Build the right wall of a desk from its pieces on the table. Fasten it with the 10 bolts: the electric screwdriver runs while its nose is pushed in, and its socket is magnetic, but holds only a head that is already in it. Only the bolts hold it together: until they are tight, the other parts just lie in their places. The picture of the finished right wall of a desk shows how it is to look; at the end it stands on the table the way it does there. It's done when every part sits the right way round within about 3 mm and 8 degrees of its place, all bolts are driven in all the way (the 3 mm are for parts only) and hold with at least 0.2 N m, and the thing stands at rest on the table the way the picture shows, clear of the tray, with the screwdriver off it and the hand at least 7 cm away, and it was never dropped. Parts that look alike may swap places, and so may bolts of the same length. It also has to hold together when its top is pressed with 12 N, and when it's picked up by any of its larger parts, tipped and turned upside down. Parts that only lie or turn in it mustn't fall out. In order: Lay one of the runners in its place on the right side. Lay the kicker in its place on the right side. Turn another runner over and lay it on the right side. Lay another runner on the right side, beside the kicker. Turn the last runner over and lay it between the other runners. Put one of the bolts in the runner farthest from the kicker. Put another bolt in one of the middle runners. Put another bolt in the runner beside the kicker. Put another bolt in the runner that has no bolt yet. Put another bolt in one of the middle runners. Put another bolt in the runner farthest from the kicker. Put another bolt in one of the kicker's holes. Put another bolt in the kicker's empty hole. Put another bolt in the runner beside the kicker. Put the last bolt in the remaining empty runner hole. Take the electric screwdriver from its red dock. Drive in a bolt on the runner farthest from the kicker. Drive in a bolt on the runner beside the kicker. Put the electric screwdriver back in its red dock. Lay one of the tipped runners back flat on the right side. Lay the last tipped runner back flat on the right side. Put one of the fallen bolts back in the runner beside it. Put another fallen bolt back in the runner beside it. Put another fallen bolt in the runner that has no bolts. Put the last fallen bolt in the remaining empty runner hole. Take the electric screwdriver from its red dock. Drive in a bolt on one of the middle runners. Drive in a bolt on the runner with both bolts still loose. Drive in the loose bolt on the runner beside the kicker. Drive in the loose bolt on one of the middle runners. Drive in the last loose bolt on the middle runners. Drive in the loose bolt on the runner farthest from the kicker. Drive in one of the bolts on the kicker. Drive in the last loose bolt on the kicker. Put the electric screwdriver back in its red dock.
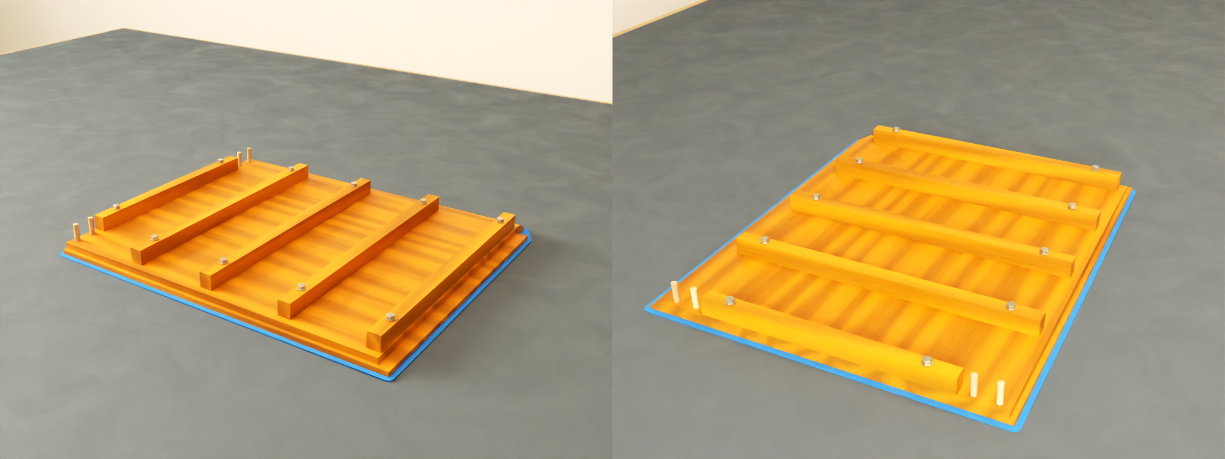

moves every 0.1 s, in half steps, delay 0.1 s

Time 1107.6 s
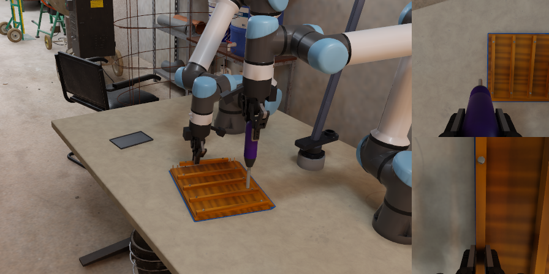C526 R500690597493599509530511405009 L537628521500600500469500595036

hold
hold
hold
hold
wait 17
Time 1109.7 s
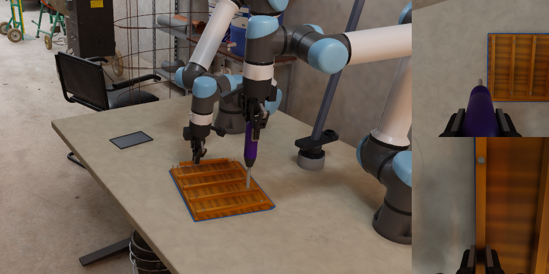C526 R500691597493599509530510405009 L537628521500600500469500595036

hold
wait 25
R500500500
R500502500500500497500
R500502500502500496500
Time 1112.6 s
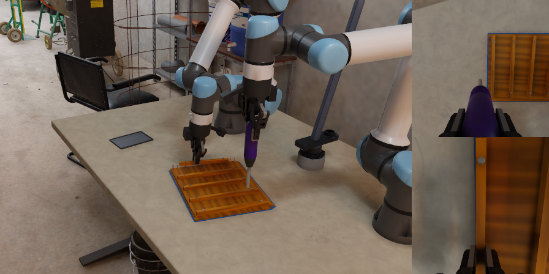C526 R500691597493599509530511405009 L537628521500600500469500595036

hold
hold
hold
hold
hold
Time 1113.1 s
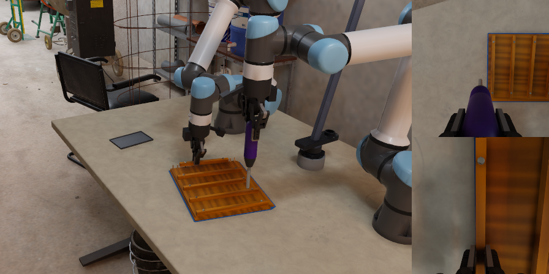C526 R500691597495599510530511405009 L537628521500600500469500595036

hold
hold
hold
hold
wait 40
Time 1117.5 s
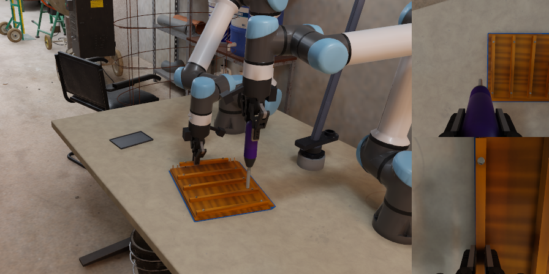C526 R500691597495599510530511405009 L537628521500600500469500595036

hold
hold
hold
hold
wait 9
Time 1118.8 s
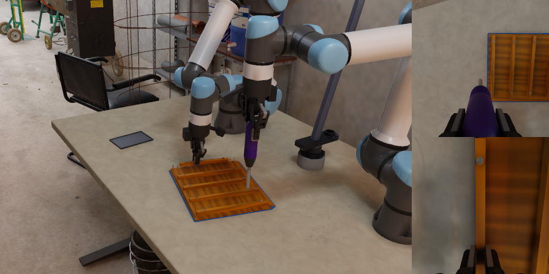C526 R500691597495599510531511405009 L537628521500600500469500595036

hold
hold
hold
hold
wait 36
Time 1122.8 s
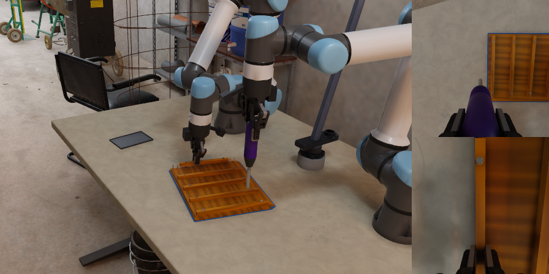C526 R500691597495599510531511405009 L537628521500600500469500595036

hold
hold
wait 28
R499502499500500497500
R499504499502500496500
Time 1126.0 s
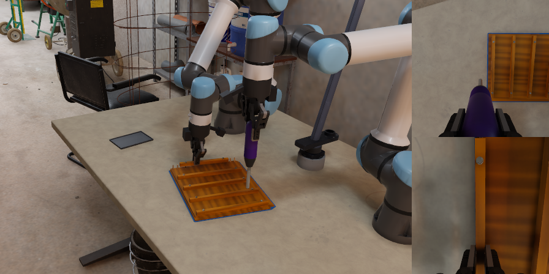C526 R500691597495599510531511405009 L537628521500600500469500595036

R499504499
hold
hold
hold
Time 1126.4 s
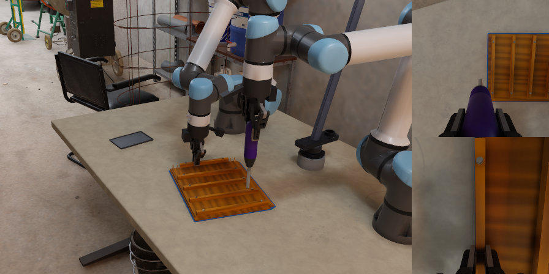C526 R500692597498599511531511406009 L537628521500600500469500595036

hold
hold
hold
hold
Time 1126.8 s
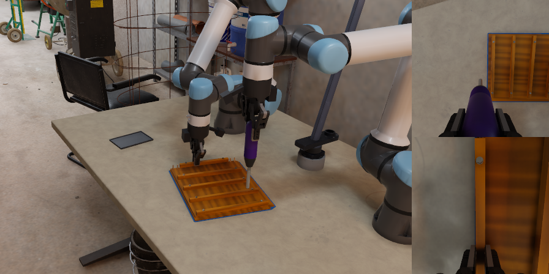C526 R500692596498599511531511406009 L537628521500600500469500595036

hold
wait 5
R497502500
hold
hold
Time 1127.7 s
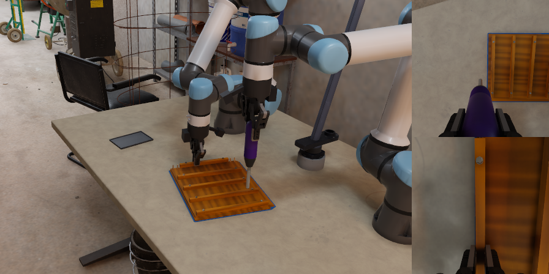C526 R500692597498599511531511406009 L537628521500600500469500595036

hold
hold
hold
hold
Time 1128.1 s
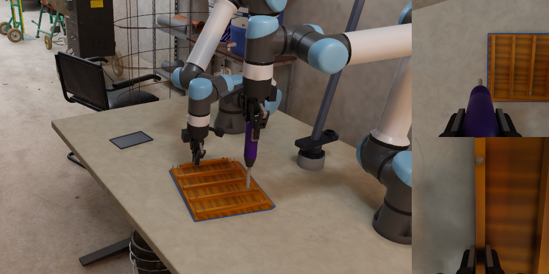C526 R500692597498599511531511405009 L537628521500600500469500595036

hold
hold
hold
hold
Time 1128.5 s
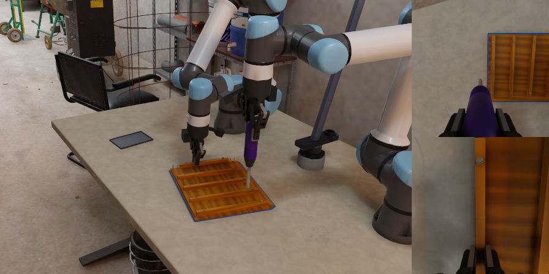C526 R500692597498599511531511405009 L537628521500600500469500595036

hold
R499502499
R497504497
R496506498
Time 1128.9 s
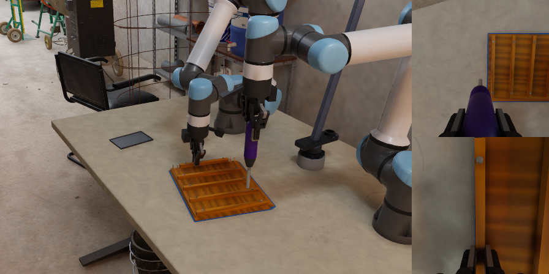C526 R500692597498599511531511406009 L537628521500600500469500595036

hold
hold
hold
hold
hold
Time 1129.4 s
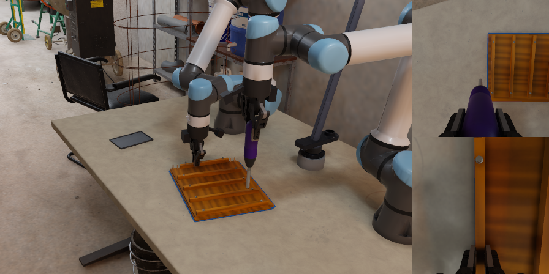C526 R500692597498599511531511406009 L537628521500600500469500595036

hold
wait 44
R499502499
R499500499
hold
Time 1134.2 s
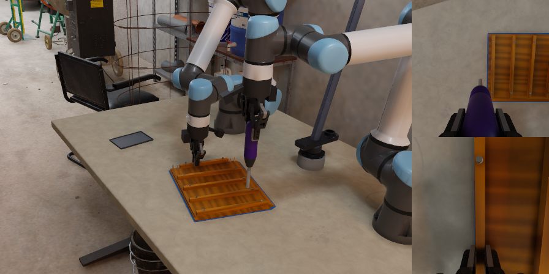C526 R500692597498599511531511406009 L537628521500600500469500595036

hold
hold
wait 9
R499500499499500501515
hold
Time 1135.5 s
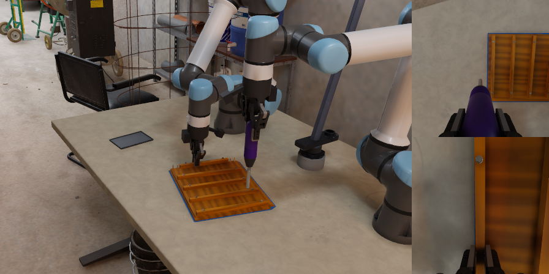C526 R500692596498599511531511406009 L537628521500600500469500595036

hold
hold
hold
hold
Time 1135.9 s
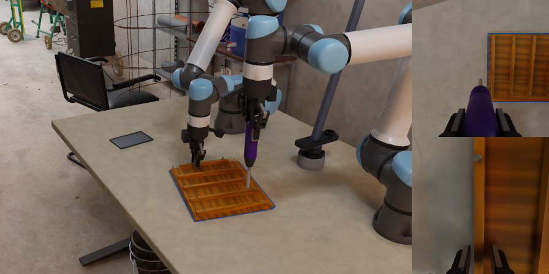C526 R500692596497599510531510406024 L537628521500600500469500595036

hold
hold
hold
hold
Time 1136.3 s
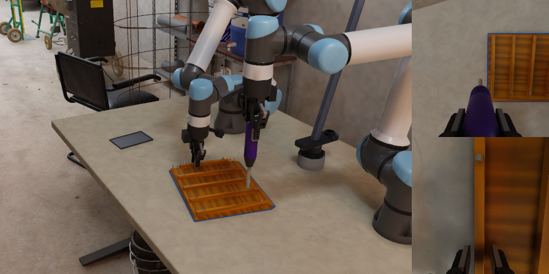C526 R500692596497599510531510406024 L537628521500600500469500595036

hold
R500498500
R501494501
R501488501
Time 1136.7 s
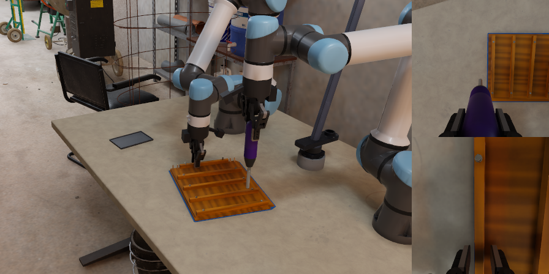C526 R500692596497599510531510406024 L537628521500600500469500595036

R504482502
R510476502499502499504
R518476505496502498500
R531478510496500498510
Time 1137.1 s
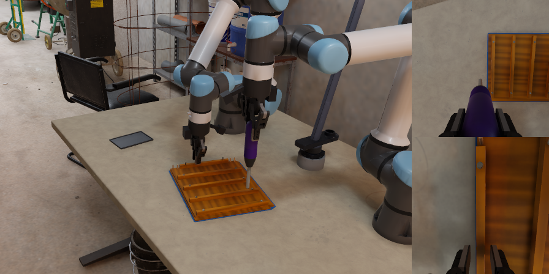C526 R501688597497600509531510405025 L537628521500600500469500595036

R542484514493500498500
R548490518492500497504
R546494518492500497500
R540496515493500498500
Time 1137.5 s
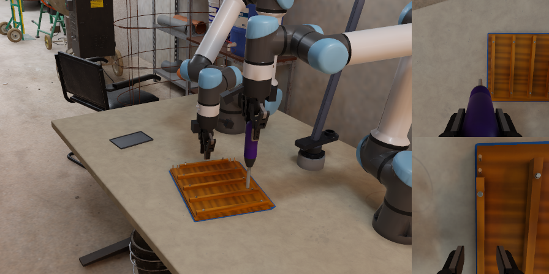C526 R509685600498600504530504405038 L537628521500600500469500595036

R529498512496500498500
R517500507497500497500
hold
R500500500500500500505
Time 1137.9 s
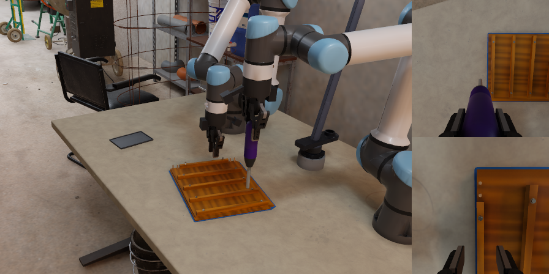C526 R516684602500600500531500405038 L537628521500600500469500595036

R500498500500500500500
hold
R500500500500500500497
hold
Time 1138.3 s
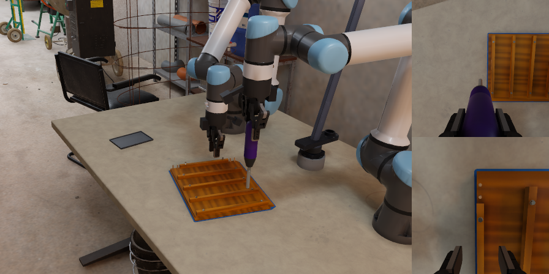C526 R516684602500600500531500405043 L537628521500600500469500595036

hold
hold
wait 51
R500496500 L500498506
R500490500 L498498515
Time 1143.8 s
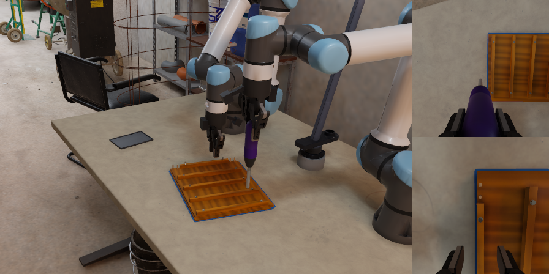C526 R516684602500600500531500405040 L537628521500600500469500595036

R500480500 L495500534
R499470501 L491504556
R490464509500500500505 L487506573
R475462517 L484506584500500500500
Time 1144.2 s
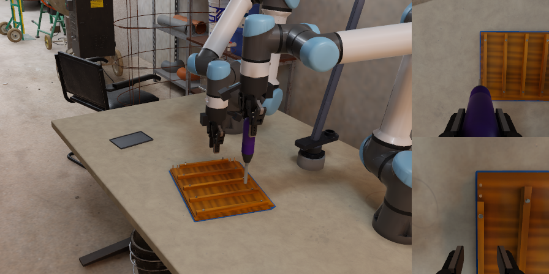C526 R516679603500600500531500405041 L536629530500600500469500595036

R456464523500500500506 L483504592
R439472530 L481506597
R428480537501500499508 L480506598
R421484541 L478506599
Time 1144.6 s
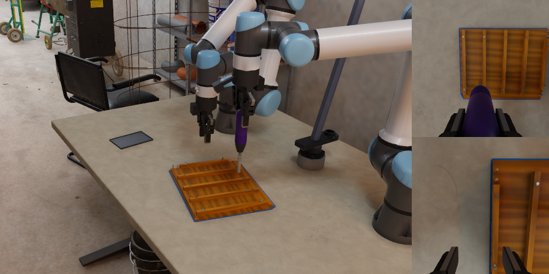C526 R505672608500600499531499405059 L532631551500600499469501595036

R419484545503500500508 L480506595
R419484548 L480508595
R419484548501500501508 L482508594
R421484543 L482506591
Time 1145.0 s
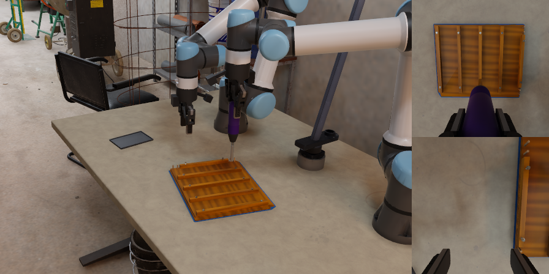C526 R488669618501600500531499405076 L528632572500600499469501595036

R427486541501500501505 L480504592
R437488537 L482506594
R451490530 L482510588
R466494522 L485516580
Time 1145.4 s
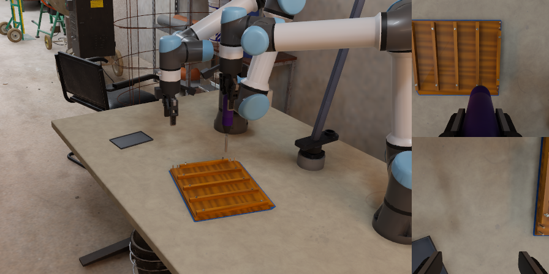C526 R473666627500600499531499405084 L524634592500600499469501595036

R481498512 L489522560
L492528539
L496528520
L500524506
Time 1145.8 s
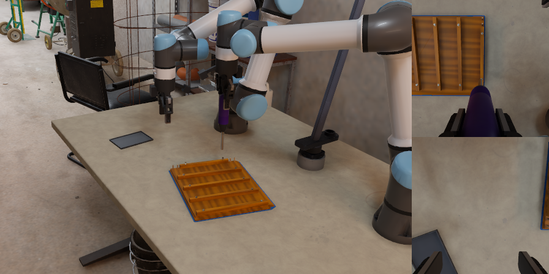C526 R470665629500600500531500405084 L522640604500600500469500595036

L501512499
hold
hold
R499500501
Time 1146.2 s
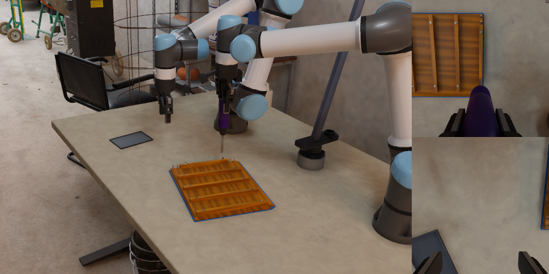C526 R470665629500600500531500405084 L522642604500600500469500595036

L500498500
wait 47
L500500500
L501504501
L504508502
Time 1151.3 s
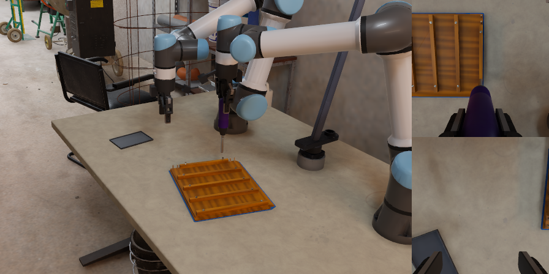C526 R470665629500600500531500405084 L522643604500600500469500595036

L507512505
L507514505
L504514502
L501510501
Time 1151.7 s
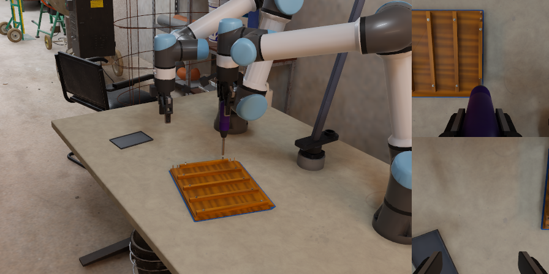C526 R470665629500600500531500405084 L524646605500600500469500595036

L500506500
hold
hold
hold
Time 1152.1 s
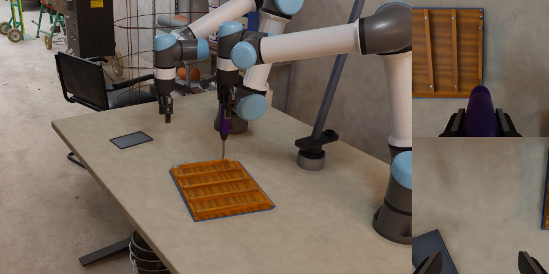C526 R470665629500600500531500405084 L524648605500600500469500595036

L500498500
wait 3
L500502500
L500506500
L500506500
L500506500
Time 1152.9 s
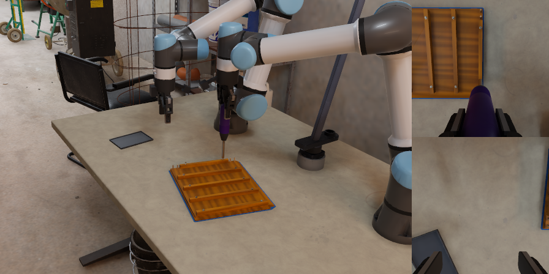C526 R470665629500600500531500405084 L524648605500600500469500595036

L500508500
hold
hold
L500508500
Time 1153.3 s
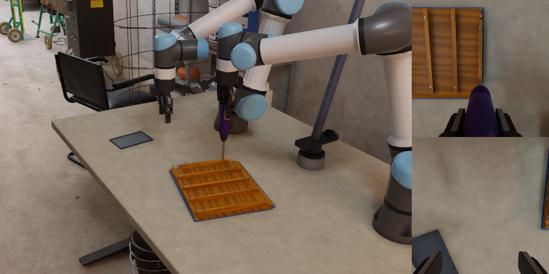C526 R470665629500600500531500405084 L524649605500600500469500595036

hold
L501508499
L501508499
hold
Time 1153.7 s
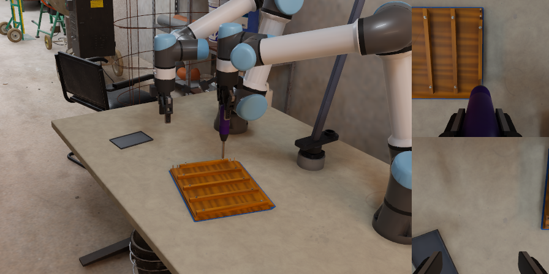C526 R470665629500600500531500405084 L524649605500600500469500595036

L500508500
hold
L500508500
hold
